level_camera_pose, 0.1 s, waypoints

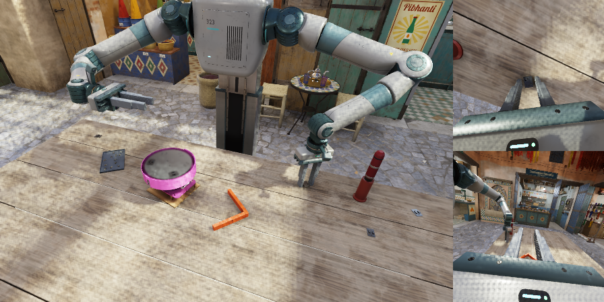R -249 354 733, 95 0 -32, -32 0 -95, 30. L 326 686 733, 0 100 0, -97 0 -23, 36. Base. Camera 698, 1 59 81, 100 -2 0
R438588433595500468468500405030 L581672433500600500403500477036 B500500500

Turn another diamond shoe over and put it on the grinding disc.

R438589433595500468468501405030 L581671433500600500402500478024 B500499500
